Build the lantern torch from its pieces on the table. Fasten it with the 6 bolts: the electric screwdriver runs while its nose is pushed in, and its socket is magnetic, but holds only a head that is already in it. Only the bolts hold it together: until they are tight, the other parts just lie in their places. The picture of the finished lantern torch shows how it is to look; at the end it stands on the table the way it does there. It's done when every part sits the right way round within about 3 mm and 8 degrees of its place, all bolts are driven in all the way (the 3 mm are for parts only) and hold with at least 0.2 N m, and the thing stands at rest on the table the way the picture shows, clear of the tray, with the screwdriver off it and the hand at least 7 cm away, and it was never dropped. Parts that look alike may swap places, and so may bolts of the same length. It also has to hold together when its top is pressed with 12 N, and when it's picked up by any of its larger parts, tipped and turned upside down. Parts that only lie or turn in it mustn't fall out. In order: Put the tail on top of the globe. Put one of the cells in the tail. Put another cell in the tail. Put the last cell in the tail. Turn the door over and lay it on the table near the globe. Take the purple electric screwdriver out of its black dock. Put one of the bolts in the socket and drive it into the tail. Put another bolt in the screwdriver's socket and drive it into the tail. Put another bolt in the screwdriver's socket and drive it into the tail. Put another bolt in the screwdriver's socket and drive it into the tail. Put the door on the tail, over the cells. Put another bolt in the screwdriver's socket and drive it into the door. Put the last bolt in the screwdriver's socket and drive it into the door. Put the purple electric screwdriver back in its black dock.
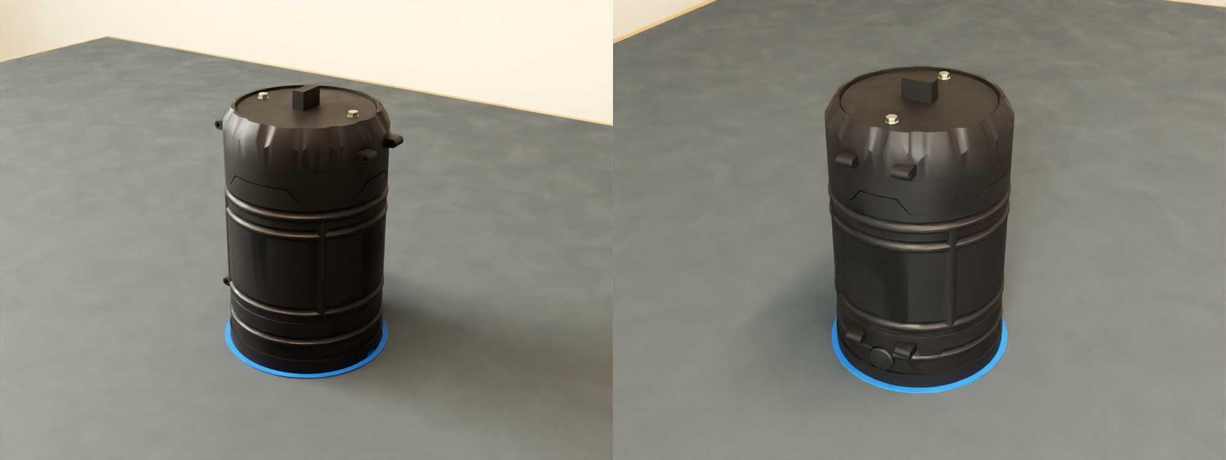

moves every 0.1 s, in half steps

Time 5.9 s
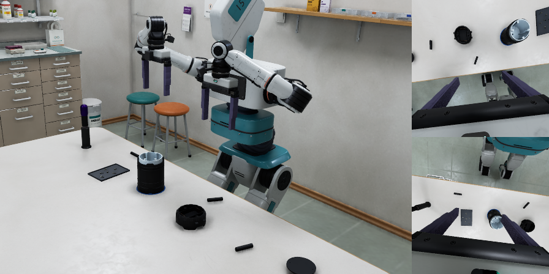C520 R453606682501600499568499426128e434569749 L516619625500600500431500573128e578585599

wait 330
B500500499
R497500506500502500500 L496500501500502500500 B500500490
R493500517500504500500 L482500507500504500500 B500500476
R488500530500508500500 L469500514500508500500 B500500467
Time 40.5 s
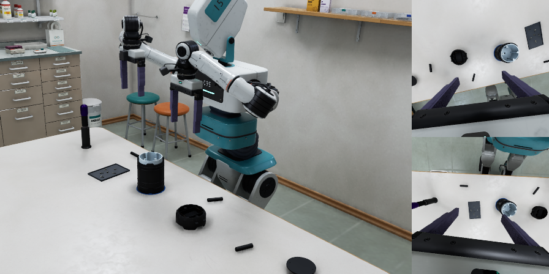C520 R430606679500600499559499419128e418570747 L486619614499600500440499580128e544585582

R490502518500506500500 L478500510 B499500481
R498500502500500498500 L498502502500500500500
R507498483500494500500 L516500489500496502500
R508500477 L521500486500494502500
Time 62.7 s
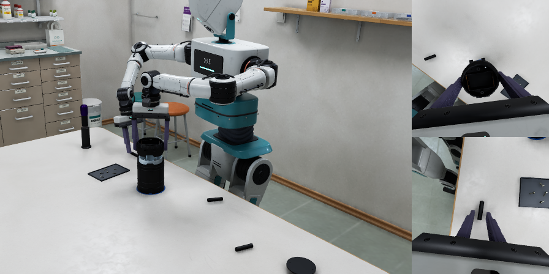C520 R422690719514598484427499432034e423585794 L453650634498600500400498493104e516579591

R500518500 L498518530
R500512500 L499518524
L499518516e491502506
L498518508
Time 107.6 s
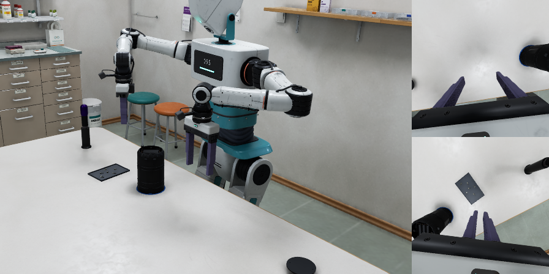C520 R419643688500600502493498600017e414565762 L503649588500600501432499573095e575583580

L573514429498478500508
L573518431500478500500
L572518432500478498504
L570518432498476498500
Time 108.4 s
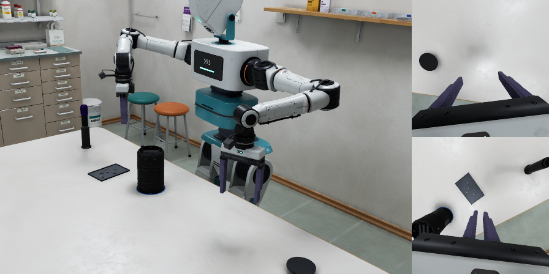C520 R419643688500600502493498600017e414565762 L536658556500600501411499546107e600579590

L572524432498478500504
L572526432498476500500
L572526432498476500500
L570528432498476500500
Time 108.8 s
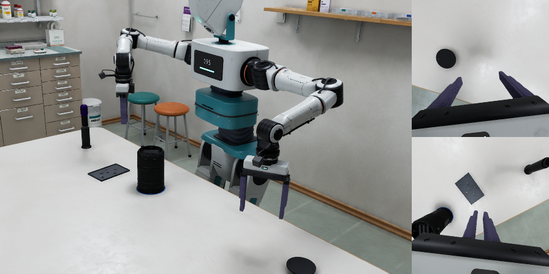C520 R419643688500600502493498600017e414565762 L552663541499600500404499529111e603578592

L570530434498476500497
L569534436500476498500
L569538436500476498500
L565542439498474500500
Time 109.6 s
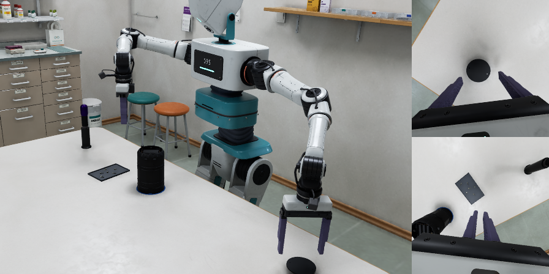C520 R419643688500600502493498600017e414565762 L577680518499600501400499494108e592585586

L514514482498492498500
L507508493
L502502498498498500500
L500500500
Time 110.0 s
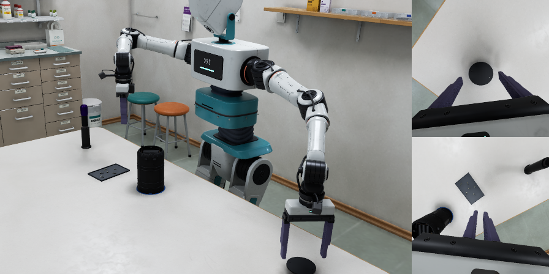C520 R419643688500600502493498600017e414565762 L578681516500600500400500491108e589587585

hold
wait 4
L500502500
L500508500
L498516500
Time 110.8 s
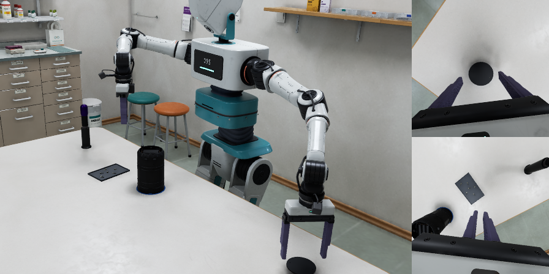C520 R419643688500600502493498600017e414565762 L578682516500600500400500491108e589587585

L498522500
L500526500
L500530500
L500528500
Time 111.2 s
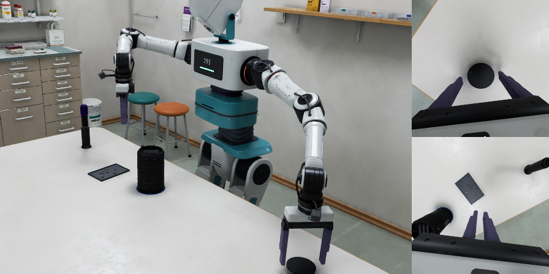C520 R419643688500600502493498600017e414564762 L578688516500600500400500491108e586590584

L498522502
L500514500
L500510500
hold
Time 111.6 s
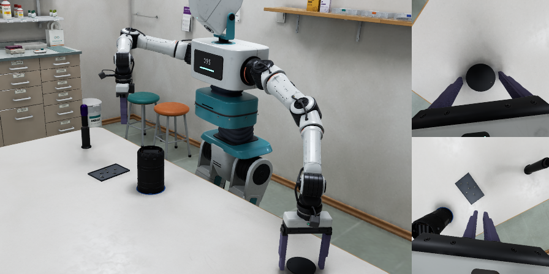C520 R419643688500600502493498600017e414565762 L578692517500600500400500491108e584592584

hold
L500500500
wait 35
L500500500500500500460
L500500500500500500460
L500500500500500500460
hold
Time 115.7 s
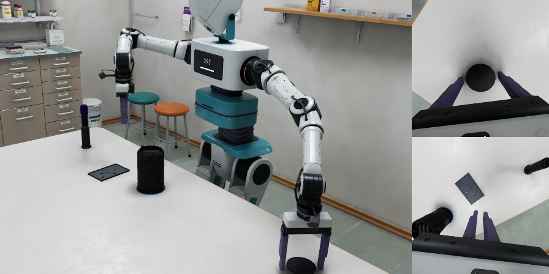C520 R419643688500600502493498600017e414565762 L578692517500600500400500491094e584593584

L500500500500500500460
L500500500500500500490
L500500500500500500490
L500496500500500500490
L500490500
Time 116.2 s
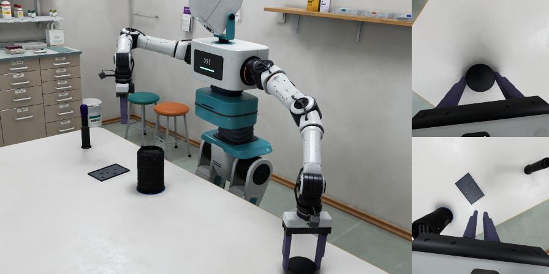C520 R419643688500600502493498600017e414565762 L578691517500600500400500491085e584592584

L497480504502500500500
L490472510504498503500
L479464522507494505500
L469456535511492508500
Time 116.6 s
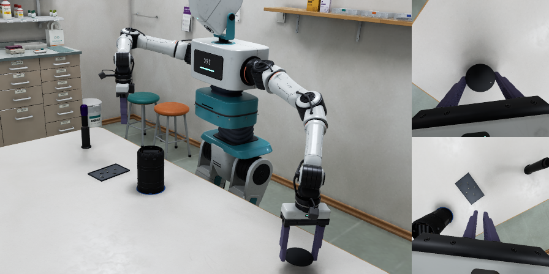C520 R419643688500600502493498600017e414565762 L575684520497600504401498488085e588588585

L458454547515490509500
L447456561520486510500
L440458568522484512500
L435458573524484513500
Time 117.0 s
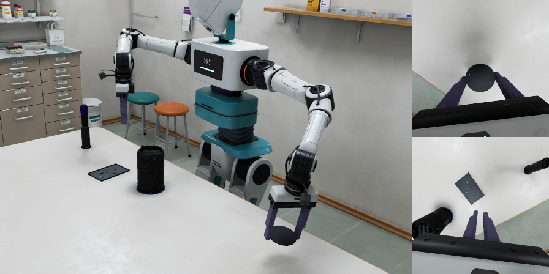C520 R419643688500600502493498600017e414565762 L563674534488598517403493476085e595583587

L435458575524484513500
L433460575524484511500
L433462575524486511500
L430464576524486511500
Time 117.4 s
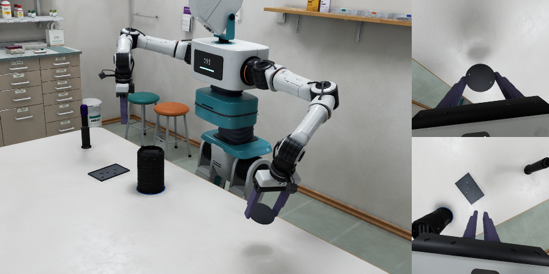C520 R419643688500600502493498600017e414565762 L548665550478592531407490464085e599580589

L430464576525486509500
L431464574525486509500
L433464575525486509500
L433462575525488507500
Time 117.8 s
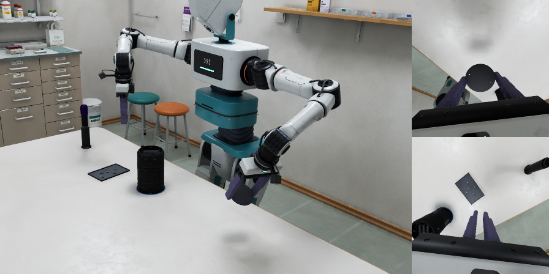C520 R419643688500600502493498600017e414565762 L532657567469584544412492452085e601579591

L432462577525488507500
R500500500500500500504 L430464576525488507500
L431466574525488507500
R500500498498498500503 L433468575527488505500
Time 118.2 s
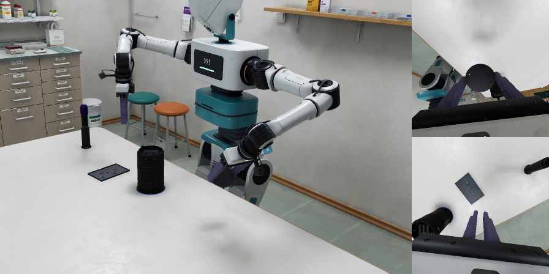C520 R419643688500600502493498600017e414564761 L517649584461573556417499444085e600579590

R505498493493490497500 L433468575527490505500
R510494490487480493500 L433468575526490505500
R518490483478468490500 L433468575526490505500
R525488476468458488504 L433468573526490505500
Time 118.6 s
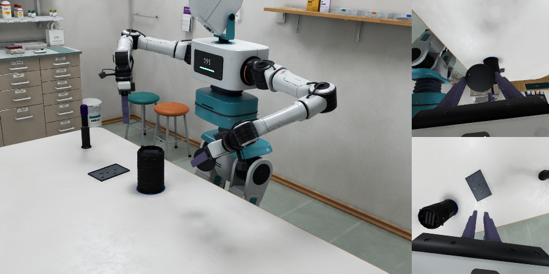C520 R422641685507599489474513596020e414567766 L502642601454559566422508438085e597581589

R528486471460448488500 L433468573526490505500
R533482468451440489505 L433468575526492503500e474508487
R535480466447438492500 L433468575528492503500
R537480466442438497506 L431470574528492503500
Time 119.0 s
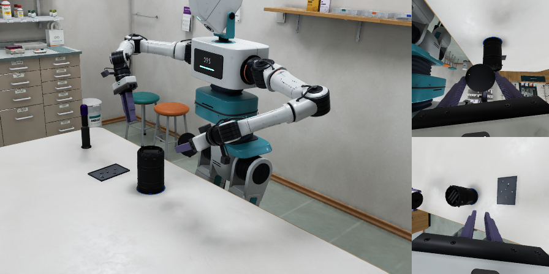C520 R429638678525588460438547563026e416574778 L487635617448544574426520436085e592583586

R537478466438442502500 L433472575528494503500e460514484
R535476468433448507500 L435470575528494501500
R535478468431452511500 L433470573530494502500
R534478470430454515500 L433474573530494502500e448528486
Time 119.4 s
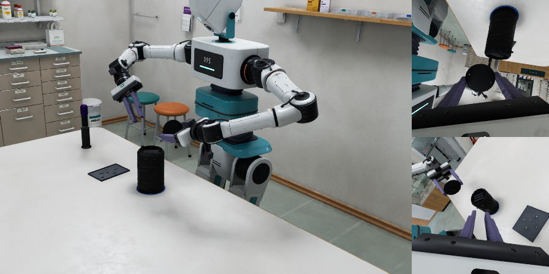C520 R437633670542563434420559506026e420583788 L471628634445525580428534439085e581588582

R532476470427460519500 L435476571530494502500
R532476472425466520500 L438476567530496502500
R532476474424474522500 L445480561528498501500
R531480475424480524500 L454486550524498503500
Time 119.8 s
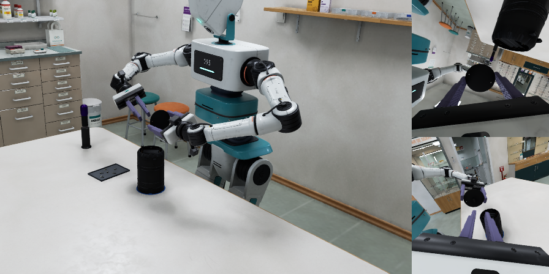C520 R444627663552528419416535458026e423598791 L458623649443507582429546447085e568596581

R526482481432484524500 L465490536518496501500
R521484484443490520500e519558487 L477492522512498500500
R519488487457494514500 L489496512506500501500
R512492492472496509500 L497500504502500500500
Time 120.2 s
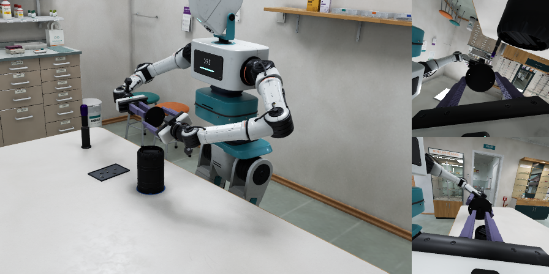C520 R448624660556503417417504444026e428611788 L454622653442500582429550450085e563601582

R507496497485498505500
R502498498
hold
hold
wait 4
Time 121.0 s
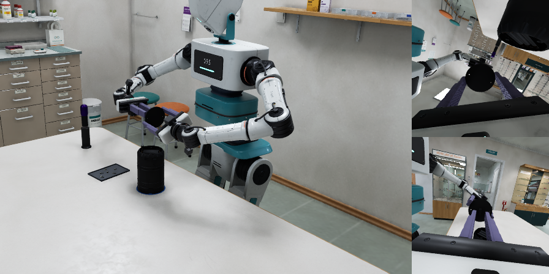C520 R449623659556500417417500444026e429613788 L454622653442500582429550450085e563601582

R500500498
R503500496
R506500491500502500500
R511500486500502502500
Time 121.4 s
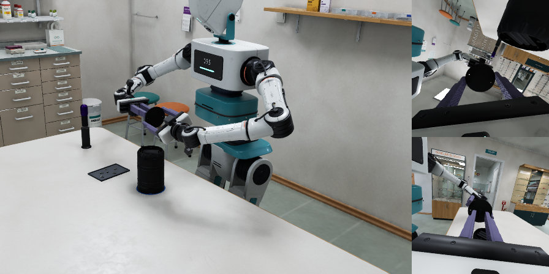C520 R450623658556500417417500444026e428614787 L454622653442500582429550450085e563601582

R514502480
R514502478500502500500
R514502478500502500500
R512500482
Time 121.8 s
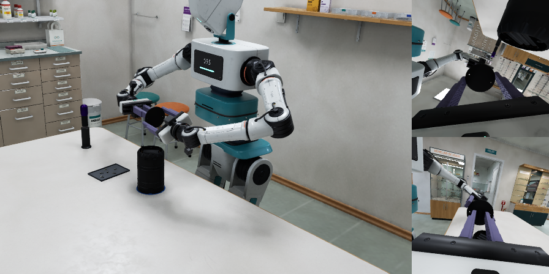C520 R453624653555500416416500445026e428616784 L454622653442500582429550450085e563601582

R509500487
R505500493
R505500497
R502500498
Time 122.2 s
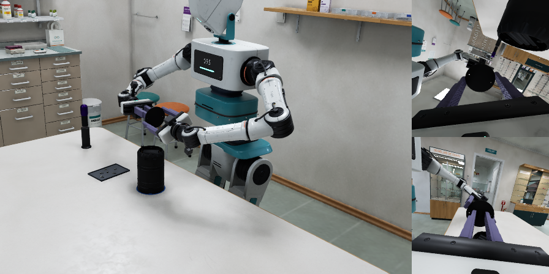C520 R454624652555500416416500445026e428616782 L454622653442500582429550450085e563601582

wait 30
R500500500500500500474
hold
hold
hold
hold
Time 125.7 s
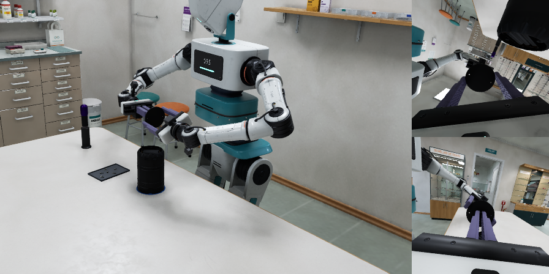C520 R454624652555500416416500445007e428616782 L454622653442500582429550450085e563601582

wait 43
L500500502500500500521
hold
hold
hold
hold
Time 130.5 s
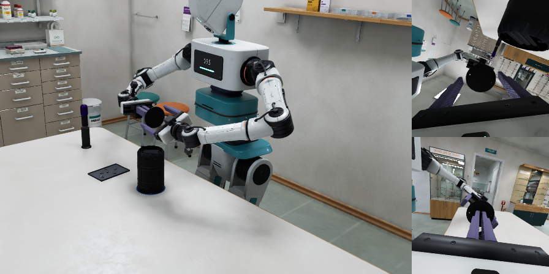C520 R454624652555500416416500445007e428616782 L454622653442500582429550450106e563601582

hold
L500500498
L503500494
L506500489500500500497
L512500482500500500507
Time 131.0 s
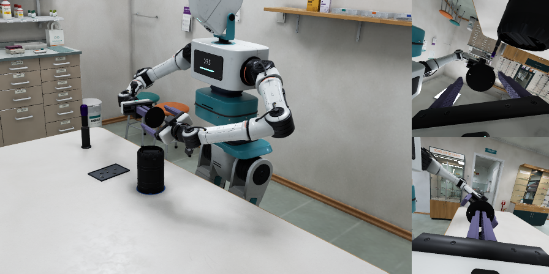C520 R454624652555500416416500445007e428616782 L455622652442500582429550450106e564601582

L517500477498500502490
L517500473489500504500
L518502471476502508477
L513504474463506513500
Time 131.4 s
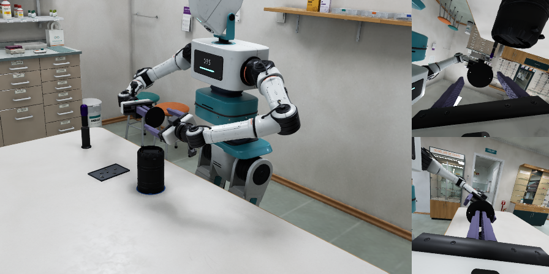C520 R454624652555500416416500445007e428616782 L459622646443506582427542446089e568597581

R500502502504500503500 L508506477450510517480e504456491
R499512506511500508500 L503506482437514518500
R498524512520500514500 L499506485428518523488
R498542520534500523500 L496508487424526522500
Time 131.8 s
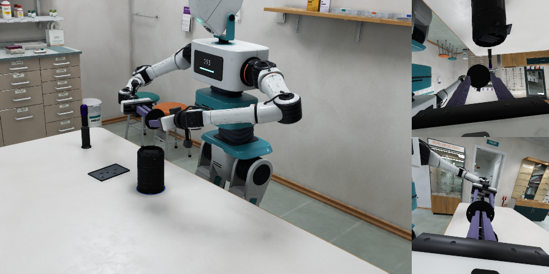C520 R454627653554510417416499445007e426612783 L460624642448535578418504443057e568587579

R496558530545500531500 L497508485425532520495
R492576541556500537500 L497508483427536519500
R490590551563500541500 L499506484428542515500e449446498
R485598556565500543500 L499504482431548511500
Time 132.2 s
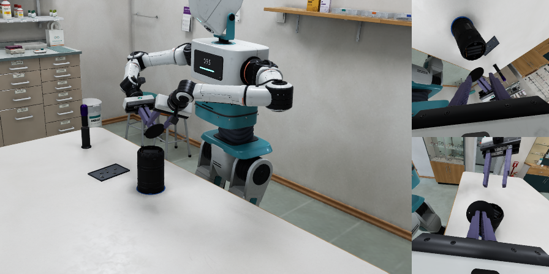C520 R453643662545556431417499445007e419592783 L459625639460568561408467477052e558577578

R483602556565500543500 L500506480435552508500
R482602553561502540500 L500508480438556502500e428452515
R480596551558502540500e479484410 L500502480439558498500
R483592548552500537500 L500498480444560493500
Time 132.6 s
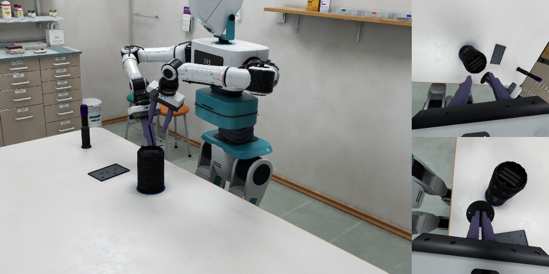C520 R449665674522591466417499444007e413585767 L460627635479591534412466535052e542565581

R484588540545500531500 L502498480449560490500
R490580533538502526500 L501502482458554488500
R493562525529502520500e504514425 L499498485468546488500
R497542516518500514500 L502500490478534490500
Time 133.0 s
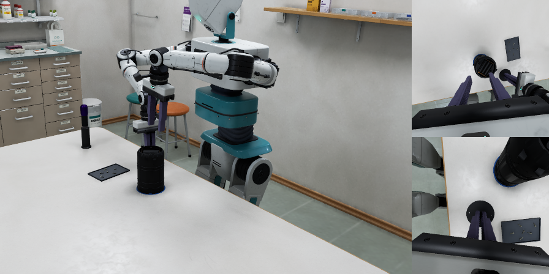C520 R446683682502600494417498445007e413587747 L460627631496600508434491575052e527558588

R498526508511500508500 L501500494483522493500
R501514504506500503500 L500498498491510496500
L500500500
hold
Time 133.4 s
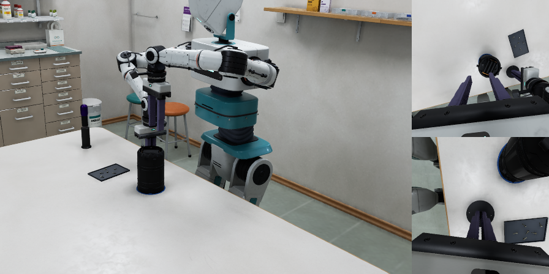C520 R446686683498600500417498444007e414589743 L460626630500600500442500582052e523556591

hold
hold
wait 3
R500504500
R500508500
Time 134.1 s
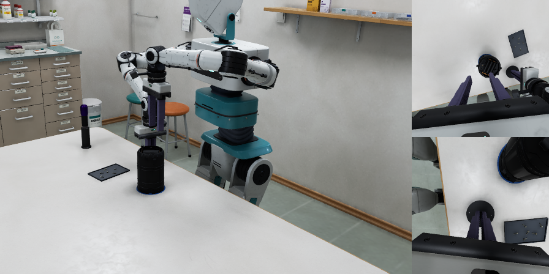C520 R446687683498600499417498444007e414589743 L460626630500600500442500582052e523556591

R500514500
R500520500
R500520500
R500516500
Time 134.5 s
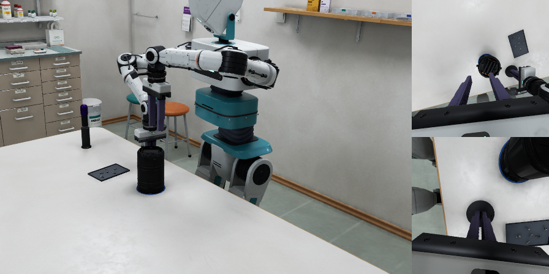C520 R446691683498600499417498444007e414591743 L460627630500600500442500582052e523557591

R500512500
R500508500
R500504500
hold
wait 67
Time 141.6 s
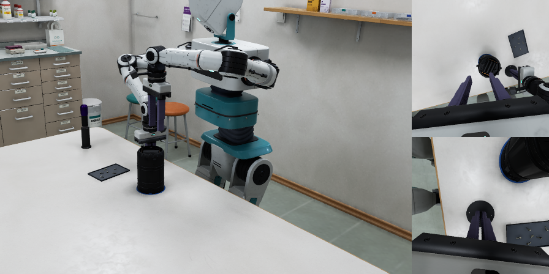C520 R446692683498600499417498444007e414592742 L460626630500600500442500582052e523557591

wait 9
R500504500500500500517
hold
hold
hold
hold
